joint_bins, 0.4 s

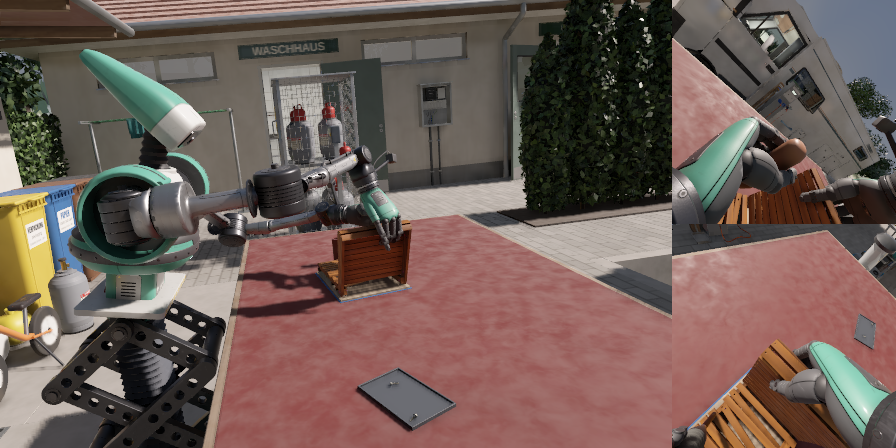R joints 105 8 -88 65 71 -95 125, 631 15 161, 4 38 -92, 42 -85 -33, 0, tips 24 43 125, 20 66 123, 4 50 125, -12 55 121, -28 103 103. L joints 38 43 -27 95 107 -19 34, 649 136 198, 24 -97 1, -97 -24 1, 21, tips 15 -27 125, 21 -63 126, 4 -63 125, -13 -63 121, -27 -70 110. Torso joints 180. Base. Camera 359 -1144 481, 12 97 -22, 99 -14 -9

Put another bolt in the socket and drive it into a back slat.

128 128 128 128 128 128 128 0 128 128 128 128 128 128 128 128 128 128 127 127 128 128 128 128 128 128 128 128 128 128 15 128 128 128 128 128 128 128 128 128 128 128 128 128 128 128 128 128 128 128
